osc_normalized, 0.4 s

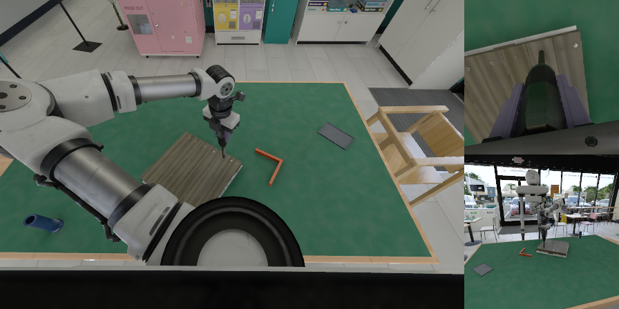R 641 38 190, 0 1 -100, -54 -84 0, 34. Base. Camera 238 0 703, 54 0 -84, 1 -100 0

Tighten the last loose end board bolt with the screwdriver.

[0.000, 0.000, 0.005, 0.000, 0.000, 0.000, 0.57, 0.000, 0.000, 0.000]
